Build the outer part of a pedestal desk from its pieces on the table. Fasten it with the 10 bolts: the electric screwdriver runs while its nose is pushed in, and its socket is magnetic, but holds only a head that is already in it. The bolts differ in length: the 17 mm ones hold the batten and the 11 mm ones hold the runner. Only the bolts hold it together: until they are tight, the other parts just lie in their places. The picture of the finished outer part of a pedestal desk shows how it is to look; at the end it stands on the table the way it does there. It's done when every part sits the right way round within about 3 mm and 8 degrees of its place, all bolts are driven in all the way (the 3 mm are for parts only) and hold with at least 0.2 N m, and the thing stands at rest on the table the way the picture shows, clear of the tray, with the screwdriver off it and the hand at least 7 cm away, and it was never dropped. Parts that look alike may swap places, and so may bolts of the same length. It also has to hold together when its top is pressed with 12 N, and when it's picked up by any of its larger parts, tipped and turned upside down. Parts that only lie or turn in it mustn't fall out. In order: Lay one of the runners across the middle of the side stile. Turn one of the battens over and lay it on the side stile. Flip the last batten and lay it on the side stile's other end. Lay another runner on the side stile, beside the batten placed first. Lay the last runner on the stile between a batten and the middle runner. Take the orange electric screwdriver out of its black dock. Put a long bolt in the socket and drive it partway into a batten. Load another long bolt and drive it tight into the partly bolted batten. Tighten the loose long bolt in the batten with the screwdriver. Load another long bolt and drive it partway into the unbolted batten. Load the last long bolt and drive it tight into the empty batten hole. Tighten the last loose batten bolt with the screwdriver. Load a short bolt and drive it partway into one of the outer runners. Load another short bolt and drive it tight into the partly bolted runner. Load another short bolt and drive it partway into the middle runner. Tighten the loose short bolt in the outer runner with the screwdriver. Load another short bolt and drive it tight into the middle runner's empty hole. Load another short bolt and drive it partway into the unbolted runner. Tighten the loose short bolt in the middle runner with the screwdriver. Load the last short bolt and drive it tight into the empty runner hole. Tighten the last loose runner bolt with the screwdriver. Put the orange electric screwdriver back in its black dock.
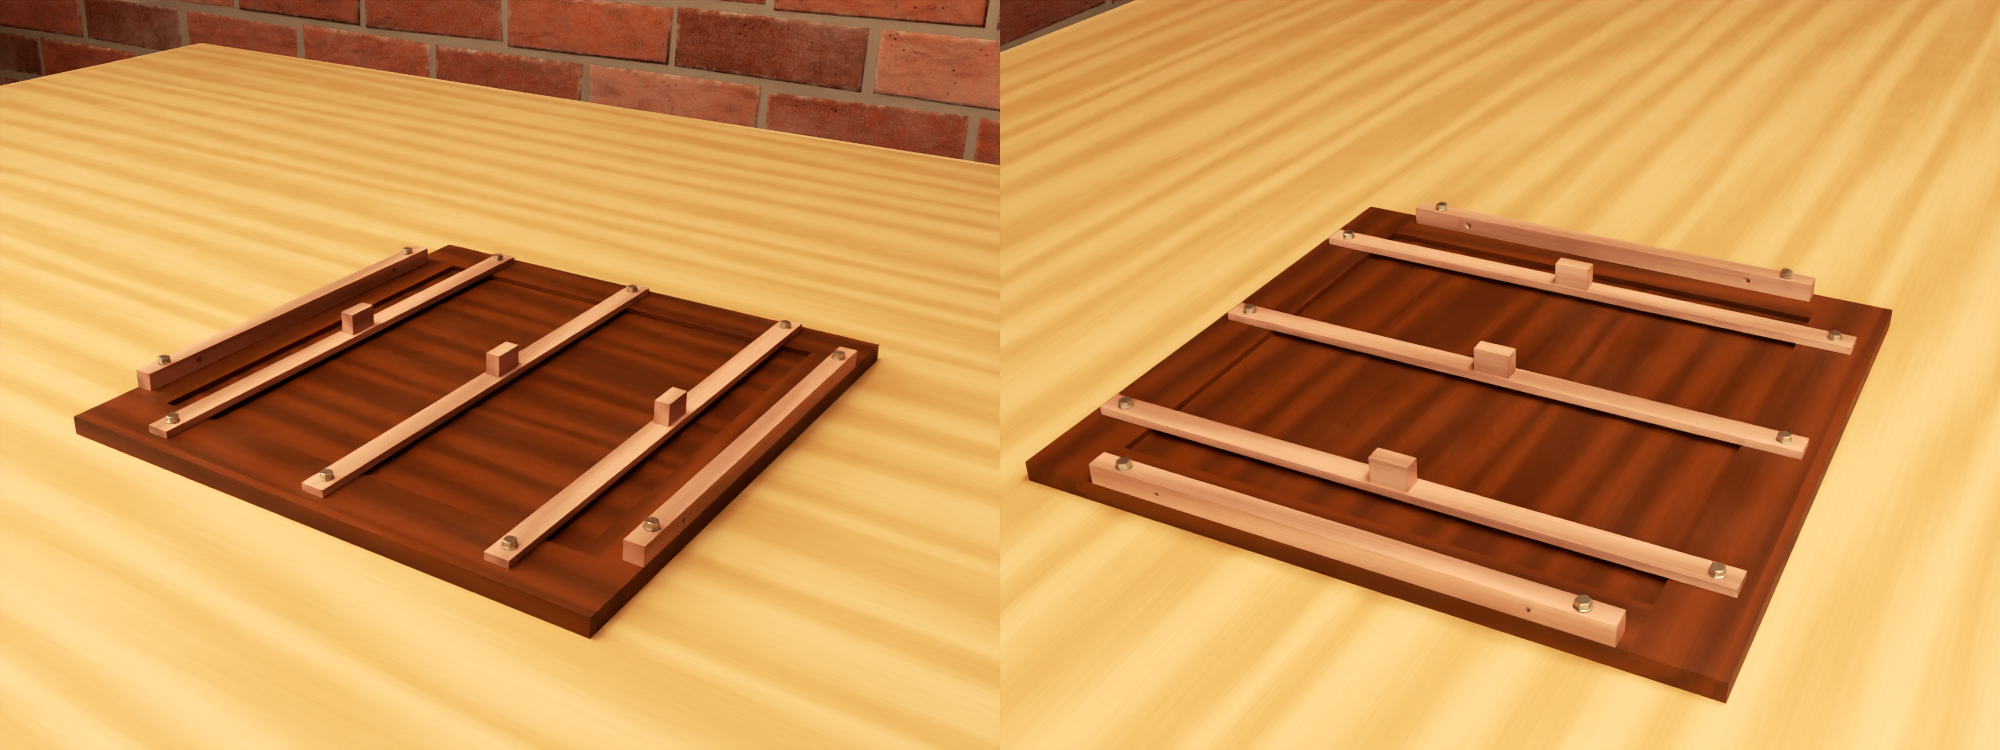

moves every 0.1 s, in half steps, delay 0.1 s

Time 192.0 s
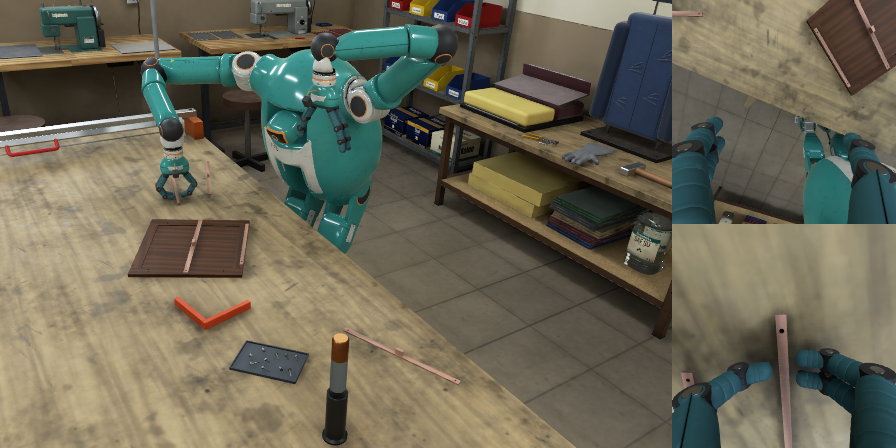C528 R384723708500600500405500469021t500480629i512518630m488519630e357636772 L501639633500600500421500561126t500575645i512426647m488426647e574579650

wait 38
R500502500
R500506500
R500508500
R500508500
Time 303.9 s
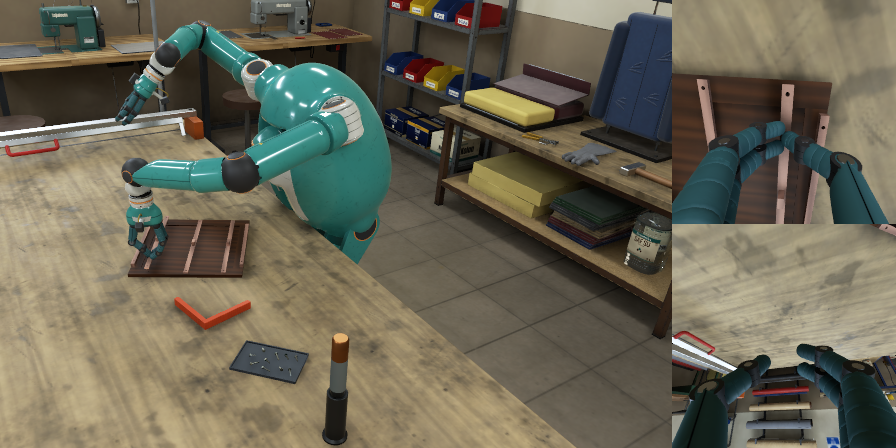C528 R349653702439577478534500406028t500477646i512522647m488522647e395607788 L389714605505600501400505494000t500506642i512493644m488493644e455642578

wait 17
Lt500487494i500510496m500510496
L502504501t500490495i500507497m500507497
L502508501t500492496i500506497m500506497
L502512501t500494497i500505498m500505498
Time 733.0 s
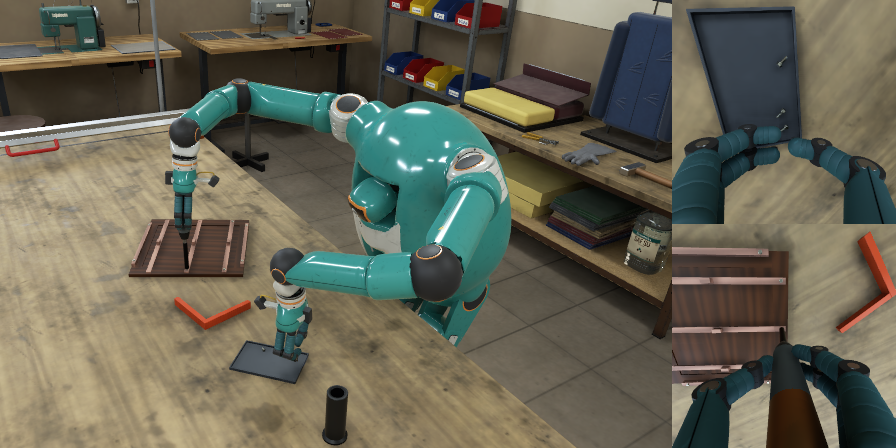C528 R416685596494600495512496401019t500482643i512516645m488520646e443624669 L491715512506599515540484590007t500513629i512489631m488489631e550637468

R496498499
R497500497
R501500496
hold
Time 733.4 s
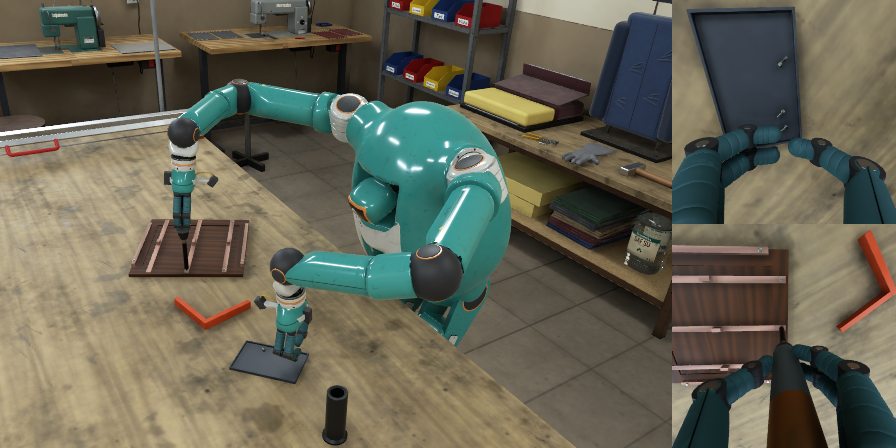C528 R415685595494600495511496401019t500482643i512516645m488520646e443624669 L491715512506599515540484590007t500513629i512489631m488489631e550637468

R502500501
hold
hold
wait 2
Re500548502
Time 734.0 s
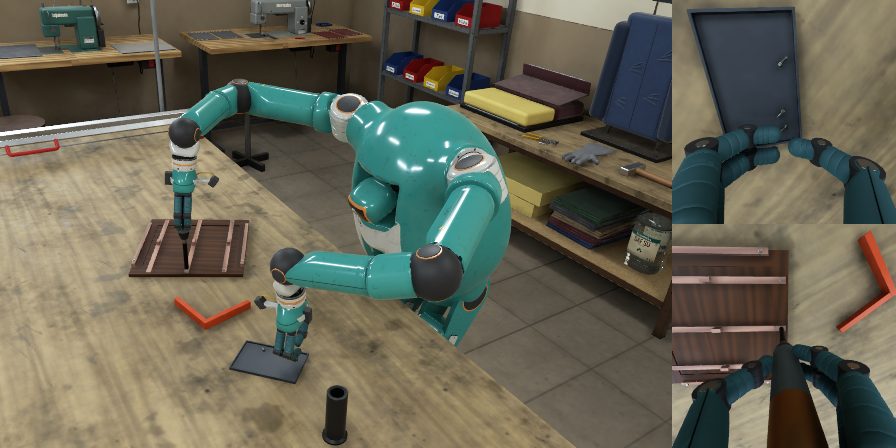C528 R416685595494600495512496401019t500482643i512516645m488520646e443624669 L491715512506599515540484590007t500513629i512489631m488489631e550637468

Rt500527486
hold
hold
hold
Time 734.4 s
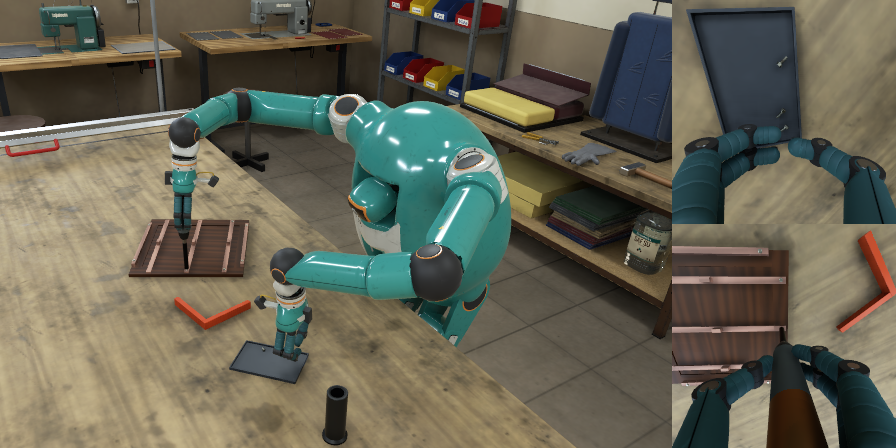C528 R416685596494600495512496401019t500482643i512516645m488520646e443630669 L491715512506599515540484590007t500513629i512489631m488489631e550637468

R500504500
R500508500
R500514500
R500518500
R500520500
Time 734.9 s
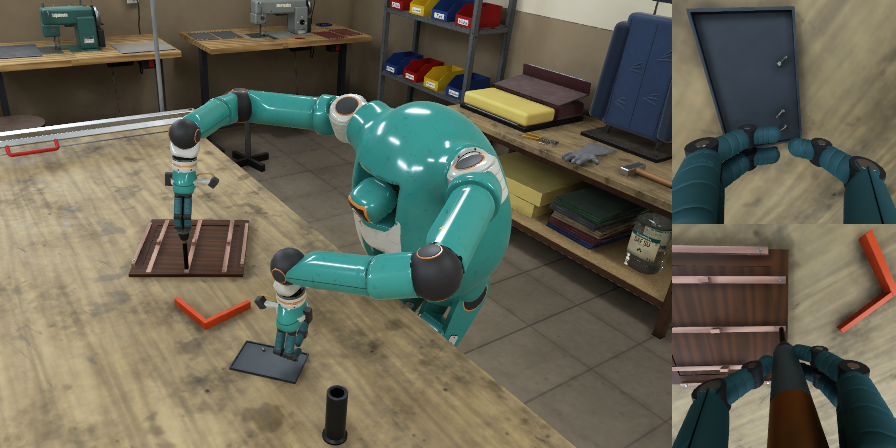C528 R416686595494600495512496401019t500482643i512516645m488520646e443631669 L491715512506599515540484590007t500513629i512489631m488489631e550637468

R500520500
hold
R500520502
Rt500528486i500478491m500476491
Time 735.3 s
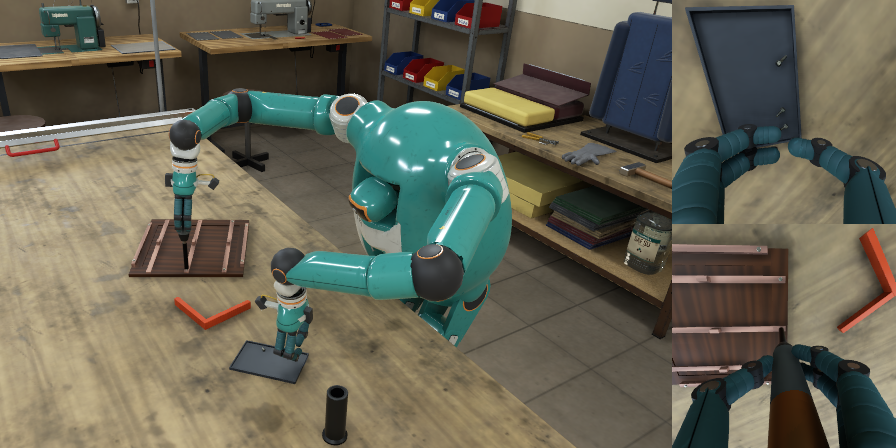C528 R416686595493600495512496401019t500482643i512516645m488520646e443631669 L491715512506599515540484590007t500513629i512489631m488489631e550637468

hold
hold
R499522502m500476490e502526501
R500524500
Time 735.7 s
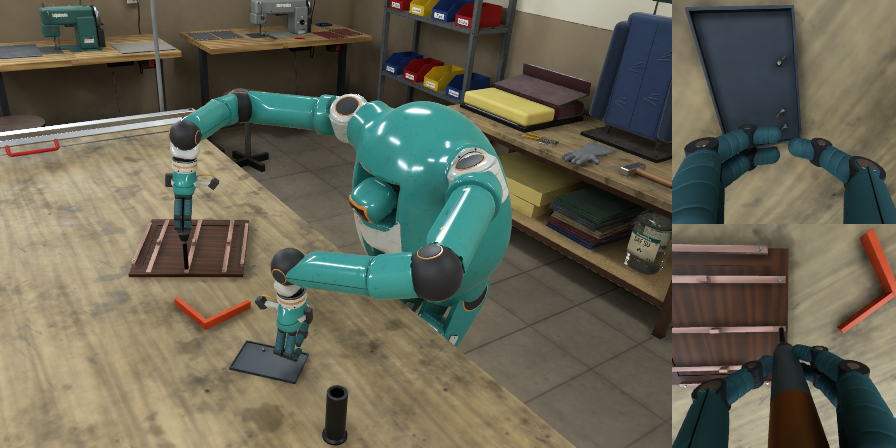C528 R416686595493600495512496401019t500482643i512516645m488520646e443631669 L491715512506599515540484590007t500513629i512489631m488489631e550637468

R500526502
hold
hold
hold
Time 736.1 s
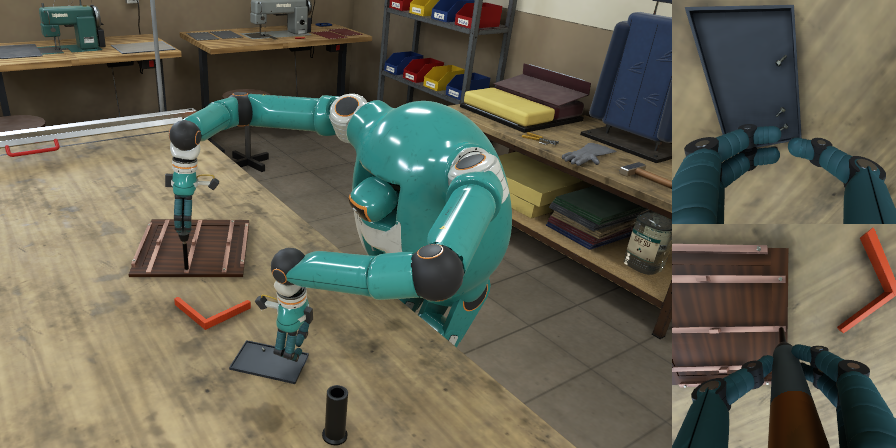C528 R416686595493600495512496401019t500482643i512516645m488520646e443633669 L491715512506599515540484590007t500513629i512489631m488489631e550637468

hold
hold
hold
R500526502
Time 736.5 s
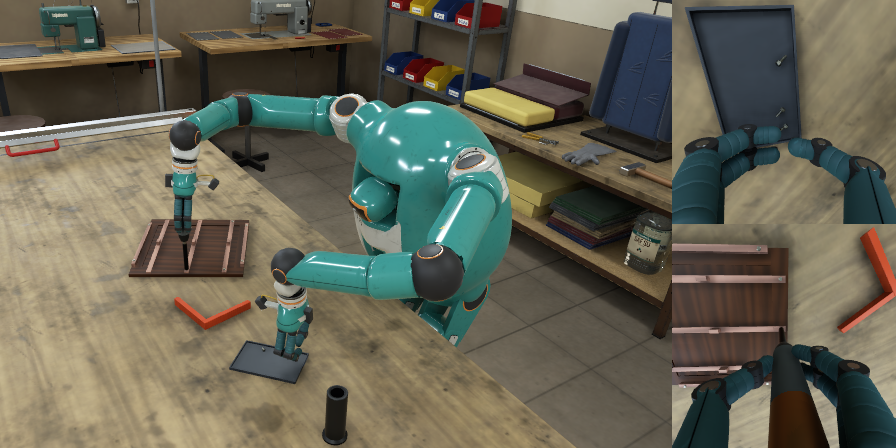C528 R416686595493600495512496401019t500482643i512516645m488520646e443633669 L491715512506599515540484590007t500513629i512489631m488489631e550637468

hold
hold
hold
R500526502
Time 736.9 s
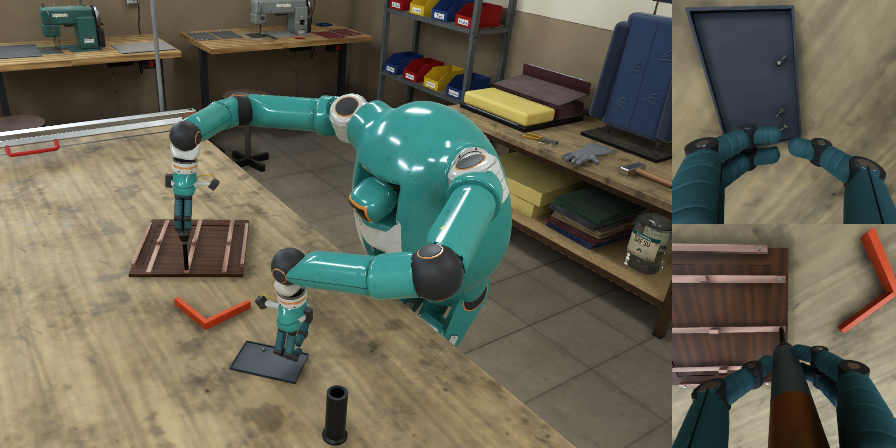C528 R416687595493600495512496401019t500482643i512516645m488520646e443633669 L491715512506599515540484590007t500513629i512489631m488489631e550637468

R500520500
R500508500
R496502507497498495500
R488504519487498489500
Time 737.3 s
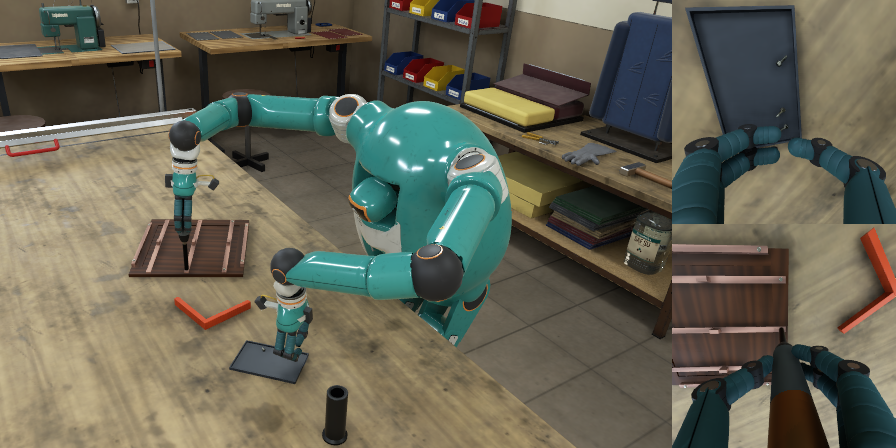C528 R415686596495600494512495401019t500482643i512516645m488520646e443633670 L491715512506599515540484590007t500513629i512489631m488489631e550637468

R483508529478500485500i500478490
R480510534473500484500
R476512535473500482500
R476516535473500482500
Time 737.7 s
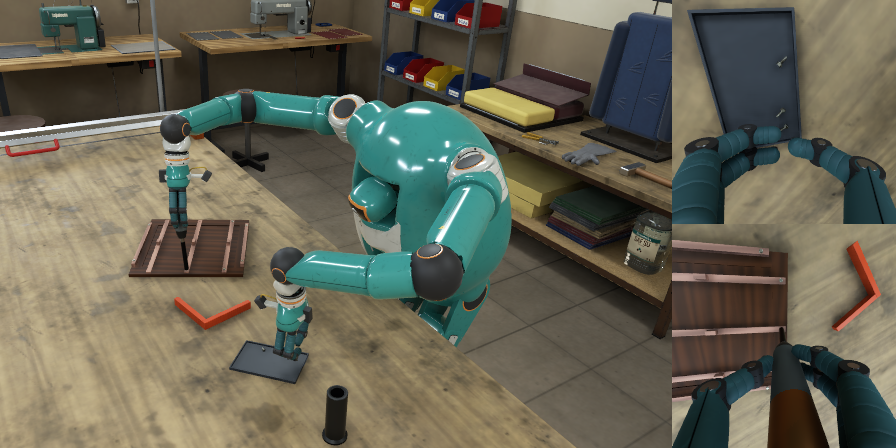C528 R412686601505598479511478403019t500482643i512516645m488520646e446633677 L491715512506599515540484590007t500513629i512489631m488489631e550636468

R479516532475500484500
R484514527480502486500
R488508519485502491500
R494500510
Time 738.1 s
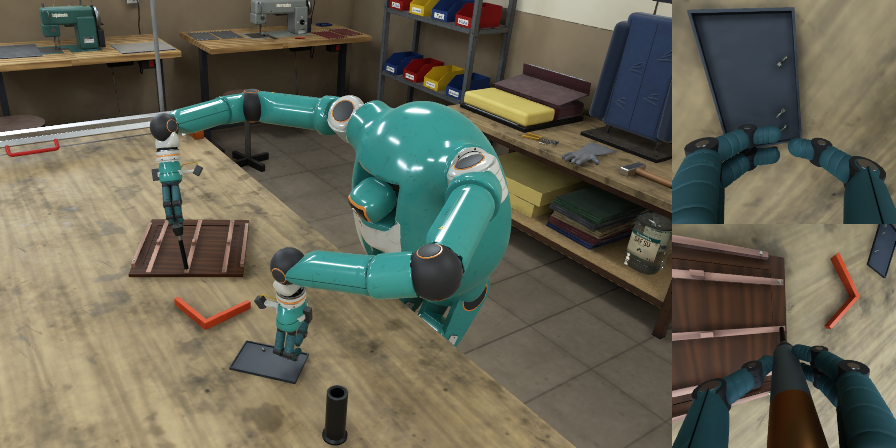C528 R408688608516591461507460409019t500482643i512516645m488520646e450635684 L491715512506599515540484590007t500513629i512489631m488489631e550636468

R499490504
R500478500
R510472498503498503500
R531468490510498506500
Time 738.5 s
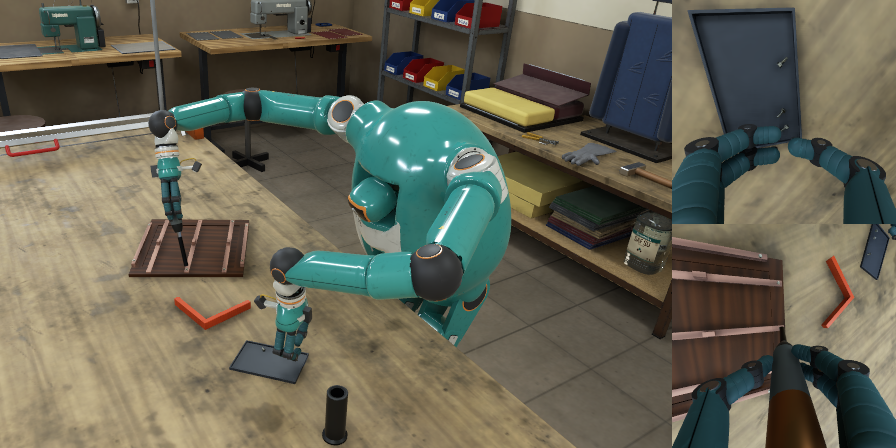C528 R408684608515591462508460409019t500482644i512516645m488520646e450633685 L491715512506599515540484590007t500513629i512489631m488489631e550636468

R555470480517496510500
R577482470525494516500
R592492465530494519500e487482481
R597498459532494519500
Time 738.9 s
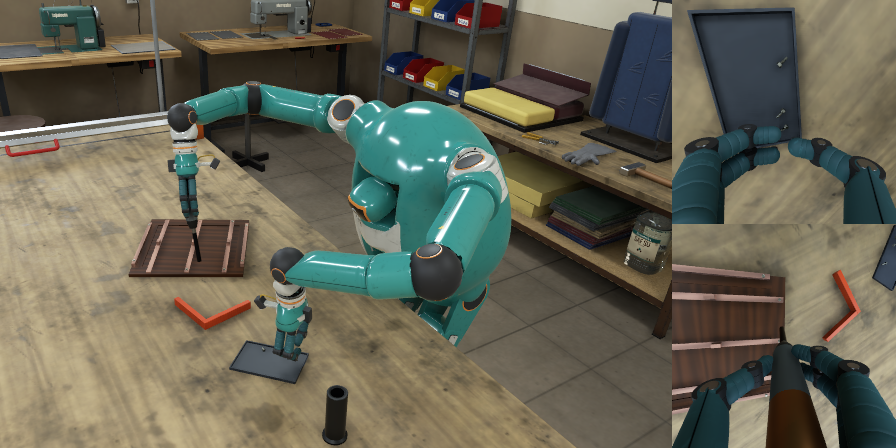C528 R421680603507597476514475404019t500482644i512516645m488520646e450629685 L491715512506599515540484590007t500513629i512489631m488489631e550636468

R584500465527494516500
R558494475517496512500
R534498487510498508500
R515500494
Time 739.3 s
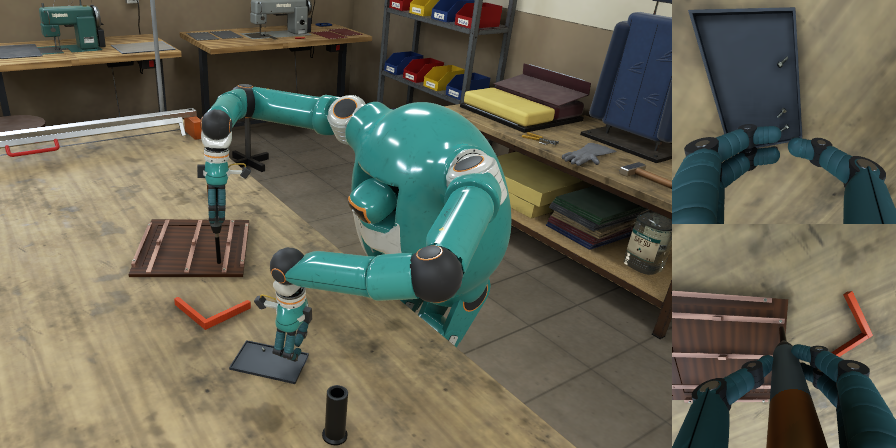C528 R437680597495600494519495402019t500482644i512516645m488520646e445629675 L491715512506599515540484590007t500513629i512489631m488489631e550637468

hold
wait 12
Rt500528485
hold
hold
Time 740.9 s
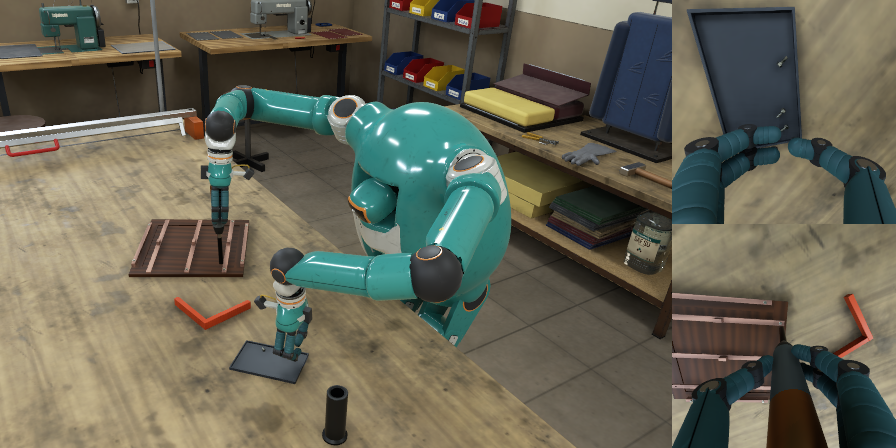C528 R438680597495600494519495402019t500482644i512516645m488520646e445630675 L491715512506599515540484590007t500513629i512489631m488489631e550637468

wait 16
R505500503
R512506507
R512512507
R505516505
R502512501
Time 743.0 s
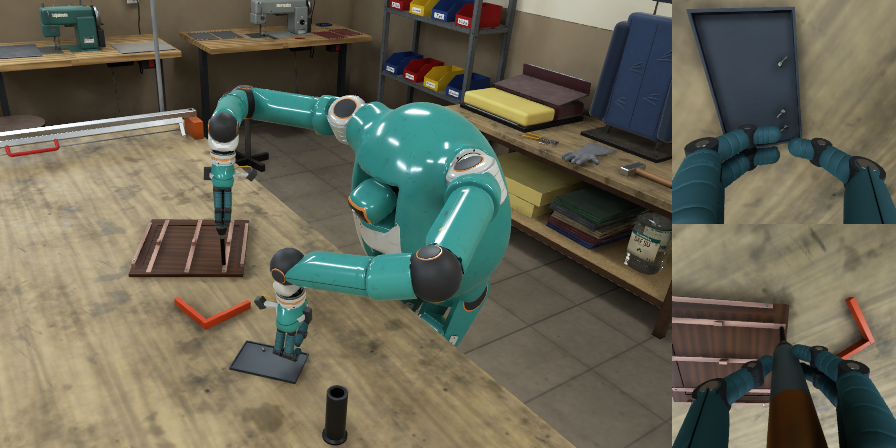C528 R440682598495600494519495402019t500482644i512516645m488520646e445630676 L491715512506599515540484590007t500513629i512489631m488489631e550637468

hold
hold
hold
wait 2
R500502500
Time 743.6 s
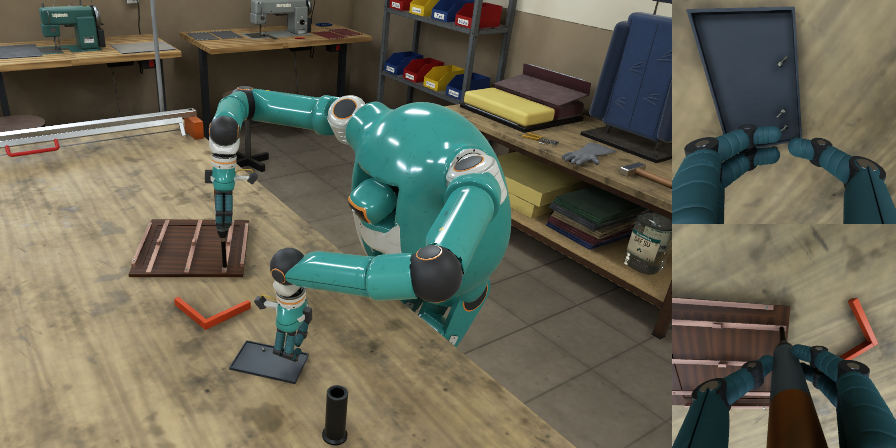C528 R440684598495600494519495402019t500482644i512516645m488520646e445631676 L491715512506599515540484590007t500513629i512489631m488489631e550637468

R500506500
R500510500
R500512500
R500514500
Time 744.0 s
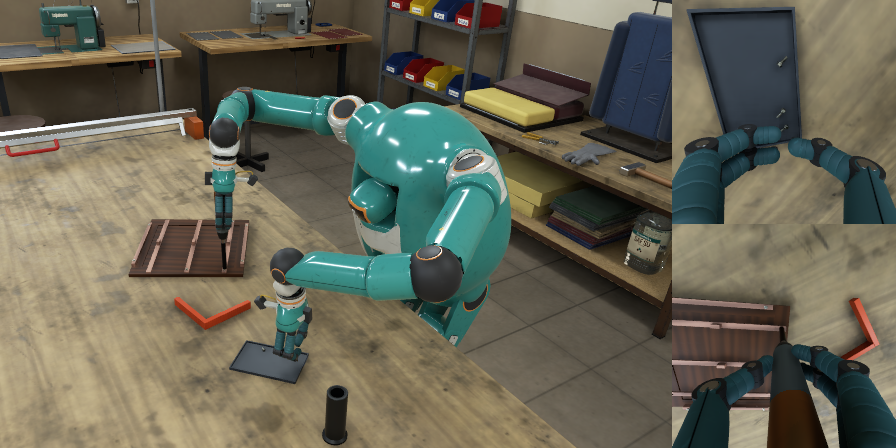C528 R440685598495600494519495402019t500482643i512516645m488520646e445631676 L491715512506599515540484590007t500513629i512489631m488489631e550637468

R498518500
R498518500
R502518500
R504520501i500479491
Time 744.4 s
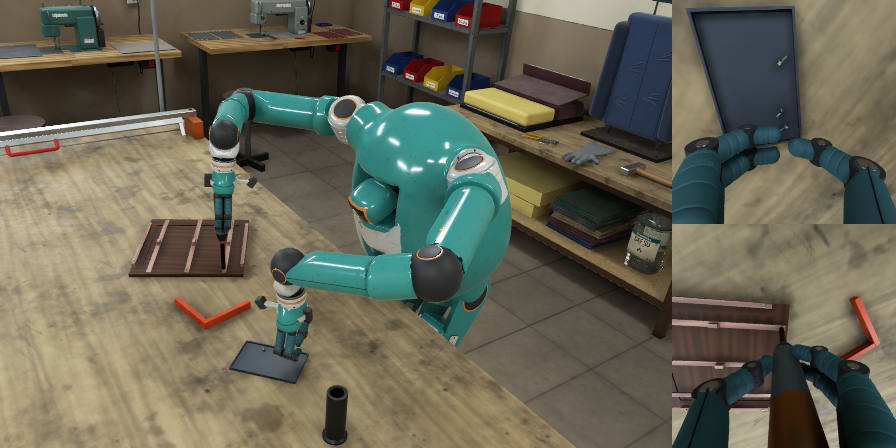C528 R439686598495600493519494402018t500482643i512516645m488520646e445632676 L491715512506599515540484590007t500513629i512489631m488489631e550637468

R503522503
R504518507t500527486
R504522507
R500522506
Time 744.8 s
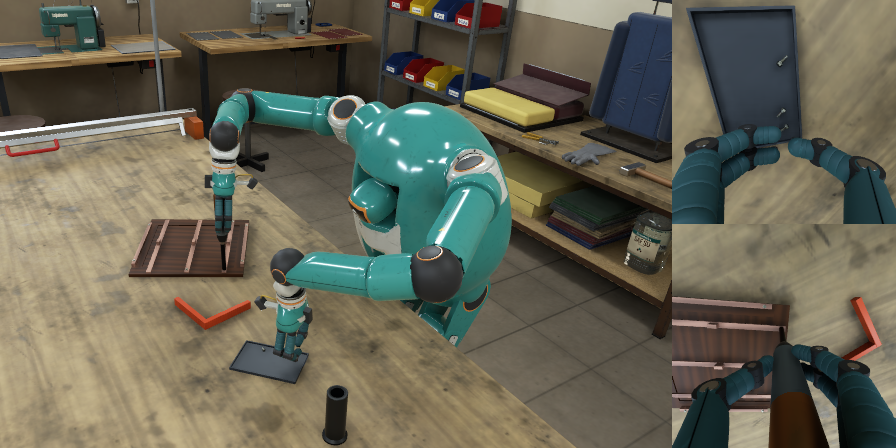C528 R440687598495600493519494402018t500482643i512516645m488520646e445632676 L491715512506599515540484590007t500513629i512489631m488489631e550637468

R499522502
R500524502
hold
hold
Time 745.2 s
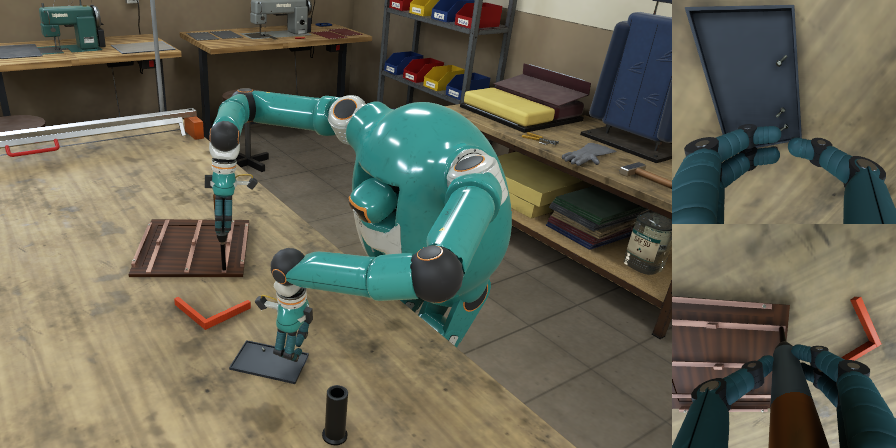C528 R439687598495600493519494402018t500482643i512516645m488520646e446632676 L491715512506599515540484590007t500513629i512489631m488489631e550637468

hold
hold
Re503534497
hold
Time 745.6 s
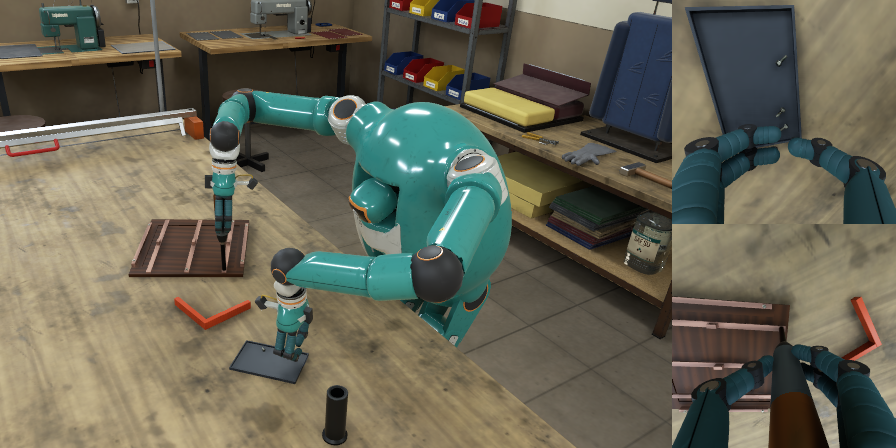C528 R439687598495600493519494402018t500482643i512516645m488520646e445632676 L491715512506599515540484590007t500513629i512489631m488489631e550637468

hold
R502524501
hold
hold
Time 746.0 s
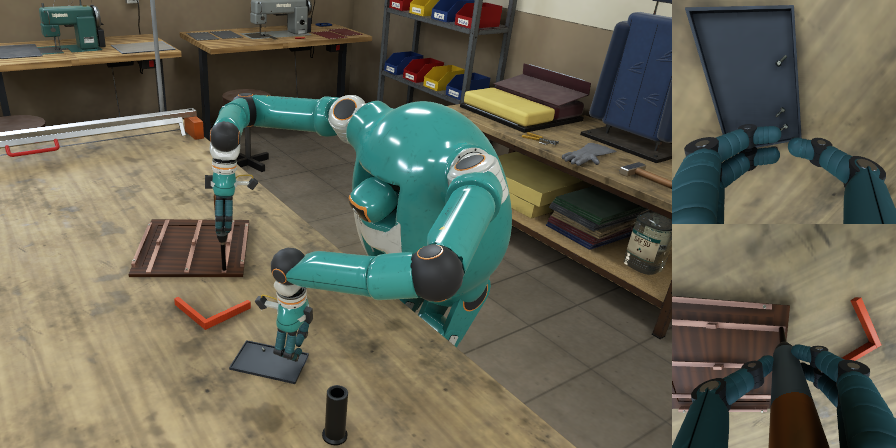C528 R440687598494600493519494402019t500482643i512516645m488520646e446636676 L491715512506599515540484590007t500513629i512489631m488489631e550637468

hold
hold
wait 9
L498502500
L496506501
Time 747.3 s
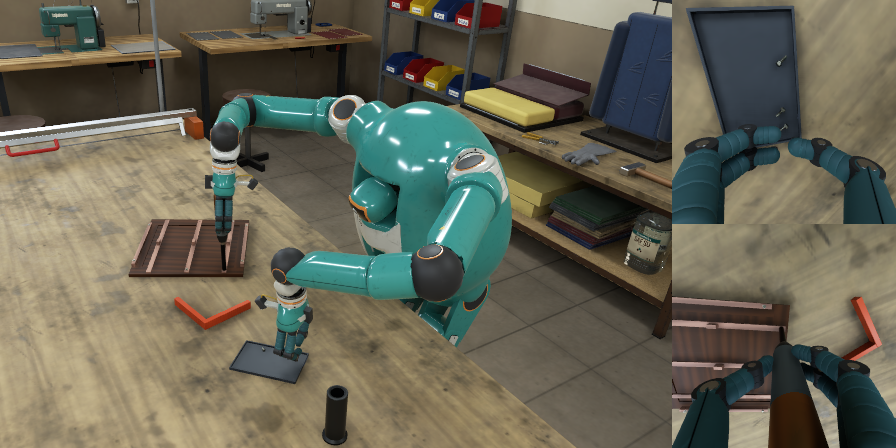C528 R440687598494600493519494402019t500482643i512516645m488520646e446636676 L491715512506599515540484590007t500513629i512489631m488489631e550637468

L492510500
L492512500498500500500
L492510500
R501524504 L492510500
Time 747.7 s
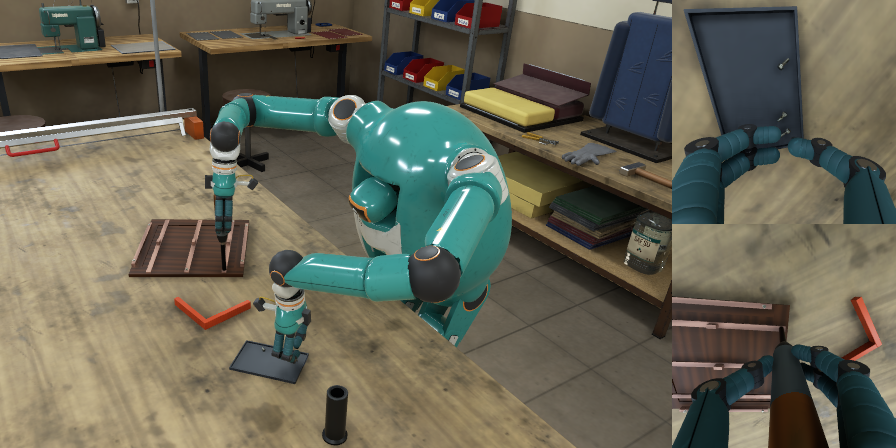C528 R440687598494600493519494402019t500482643i512516645m488520646e446636676 L490717512506599514540484590007t500513629i512489631m488489631e549638469

L492510500
L492510500
L492510500
L494510501
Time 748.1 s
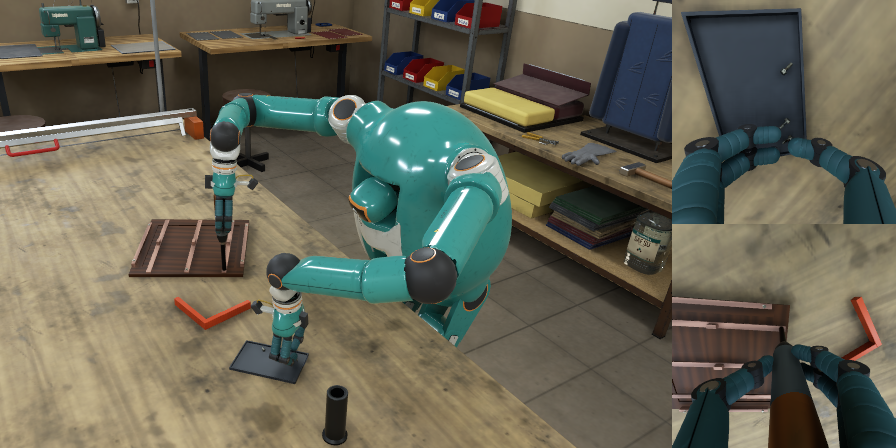C528 R440687598494600493519494402019t500482643i512516645m488520646e446636676 L489719512506599514540484590007t500513629i512489631m488489631e547639470

L494510501
L494512500
L496512499
L498512500
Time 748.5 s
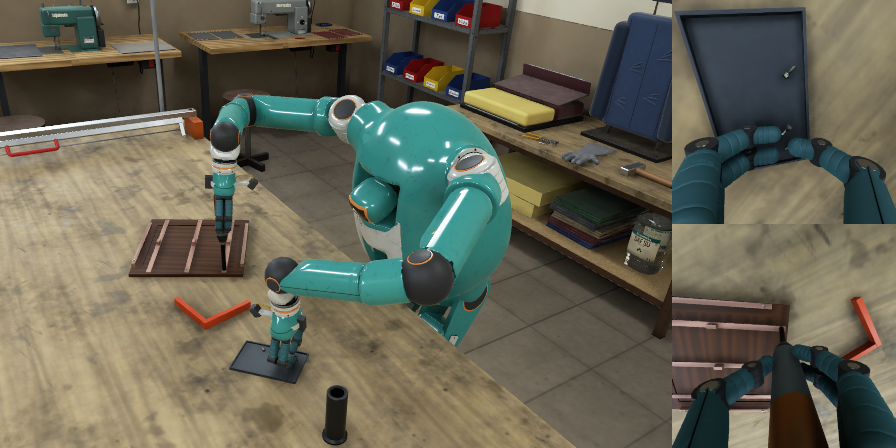C528 R440687598494600493519494402019t500482643i512516645m488520646e446636676 L488721512506599514540484590007t500513629i512489631m488489631e547640470

L498510500
L498508499
L498508499
L498508499
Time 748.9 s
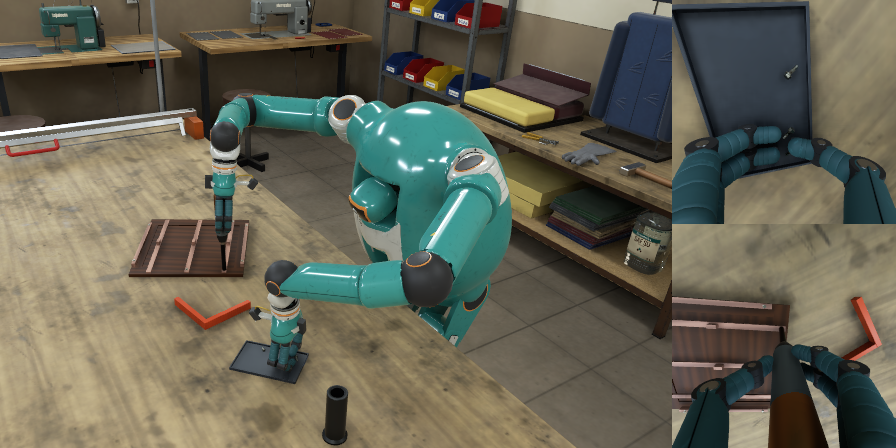C528 R440687598494600493519494402019t500482643i512516645m488520646e446636676 L488723512506599514540485590006t500513629i512489630m488489630e547642471

L498500500
R500526502 L498500500
Li500499501m500499501
hold
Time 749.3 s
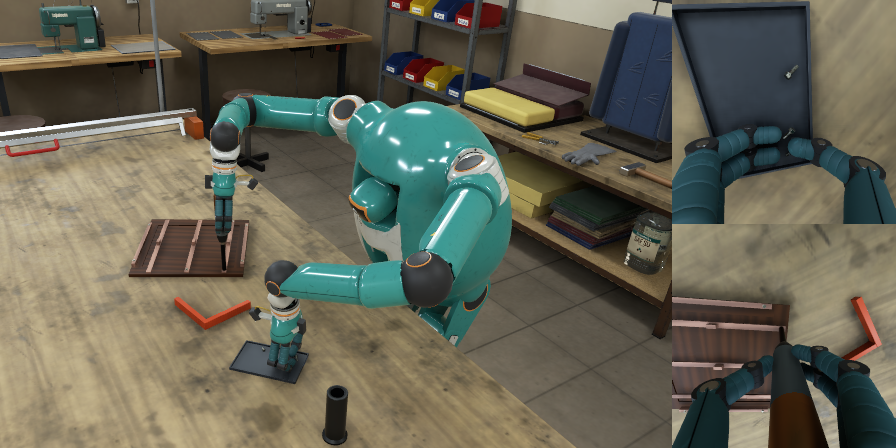C528 R440687598494600493519494402019t500482643i512516645m488520646e446636676 L488723512506599514540485590006t500513629i512489630m488489630e547642471

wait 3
Lt500499500i500500501m500500501
L498502499t500495500i500504500m500504500
Li500505500
L498504499t500495500i500505500m500505500
Lt500496500i500504500m500504500
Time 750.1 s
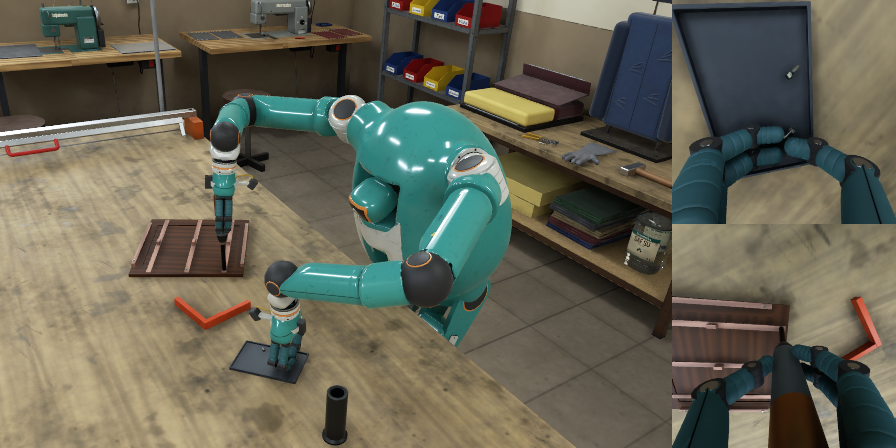C528 R440687598494600493519494402019t500482643i512516645m488520646e446636676 L488723512506599514540485590000t500508629i512493630m488493630e547642471

Lt500500499i500501500m500501500
Lt500497498i500503499m500502499
Lt500496497i500504498m500504498
hold
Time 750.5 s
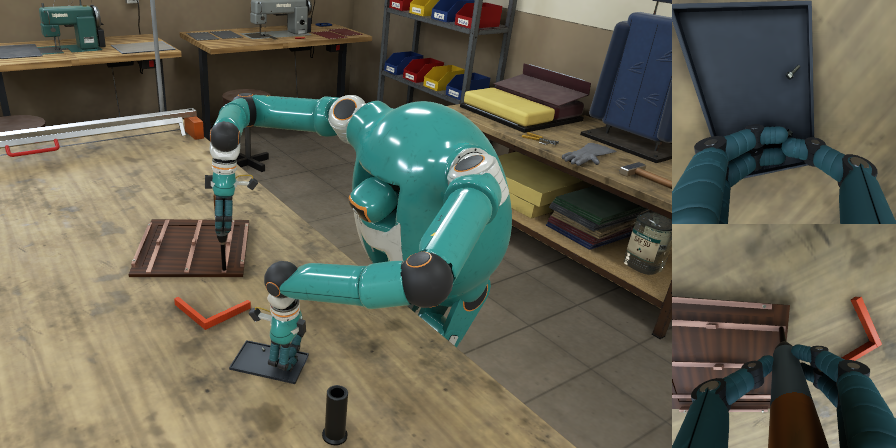C528 R440687598494600493519494402019t500482643i512516645m488520646e446636676 L488723512506599514540485590000t500506628i512496630m488495630e547642471

L498498500t500498499i500501499m500501499
L498496500m500501500
L497490497
L496484493
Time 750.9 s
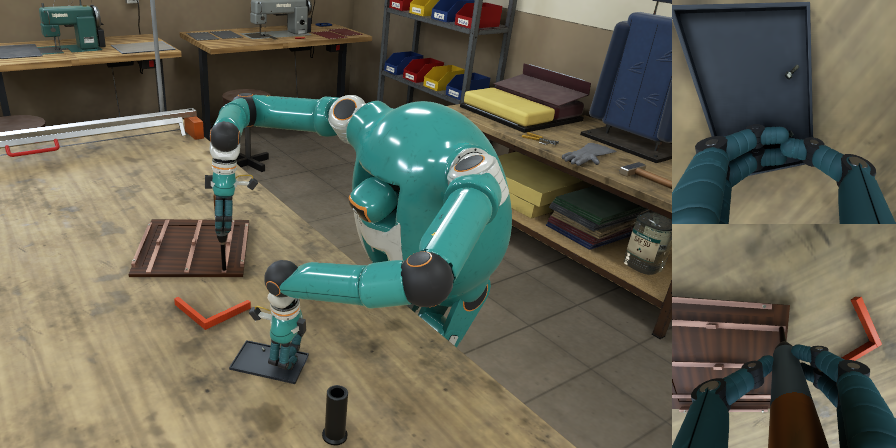C528 R440687598494600493519494402019t500482643i512516645m488520646e446636676 L488723512506599514540485590000t500506628i512496630m488496630e547641471

L494478483
L490474469
L490480469
hold
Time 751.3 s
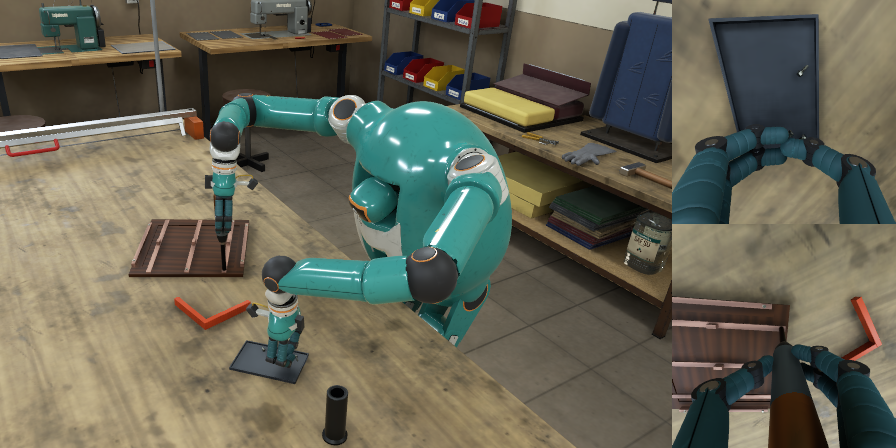C528 R440687598494600493519494402019t500482643i512516645m488520646e446636676 L487717507506599514540485590000t500506628i512496630m488496630e548638469

hold
hold
hold
L498502499
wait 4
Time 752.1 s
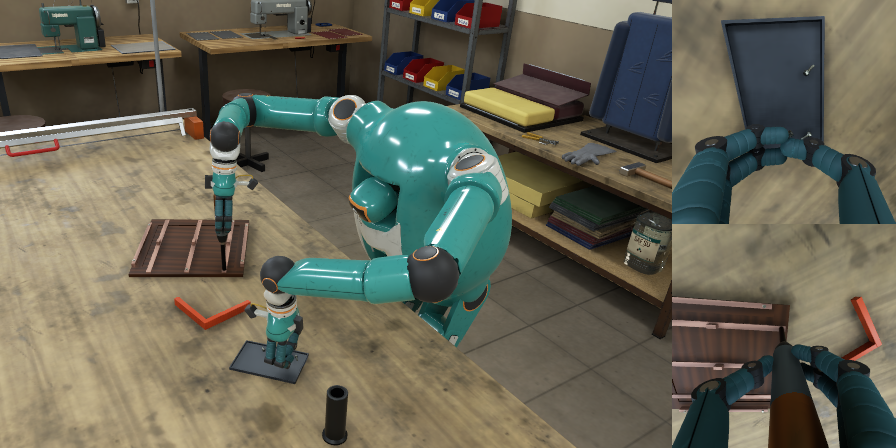C528 R440687598494600493519494402019t500482643i512516645m488520646e446636676 L486717506506599514540485590000t500506628i512496630m488496630e548638469

hold
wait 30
Rt500516494i500488496m500486496
Rt500502500i500499500m500498500
Rt500499500i500501500m500501500
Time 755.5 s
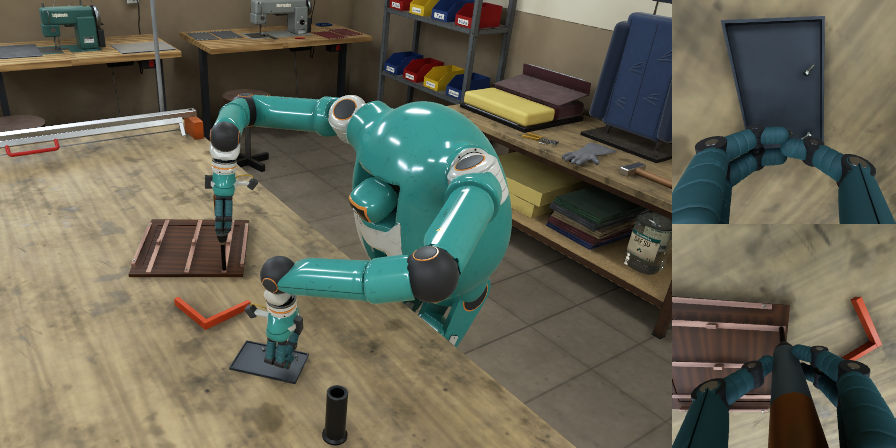C528 R440687598494600493519494402020t500481643i512517645m488520646e446636676 L486717506506599514540485590000t500506628i512496630m488496630e548638469

Rt500498500i500502500m500502500
Rt500498500i500503500m500503500
R501524504i500502500
Rt500499500
hold
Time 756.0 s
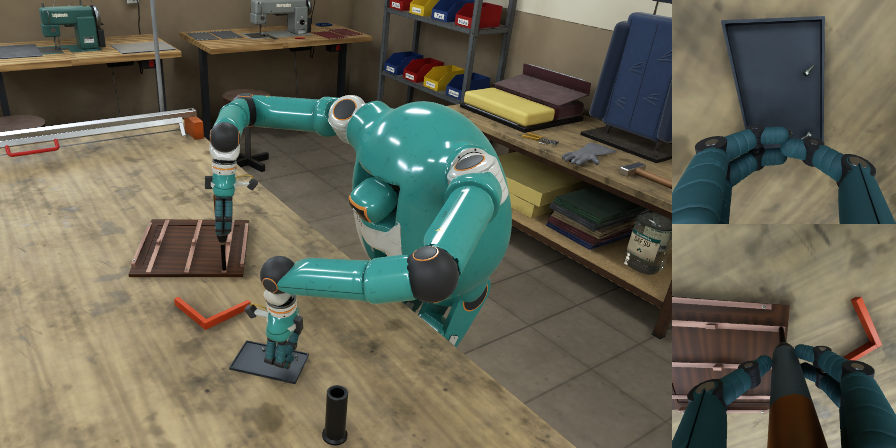C528 R440688598495600493519494402026t500478644i512520645m488523646e446636676 L486717506506599514540485590000t500506628i512496630m488496630e548638469

R500524502
R499526502t500501500
R494526501
R494524501503500497500
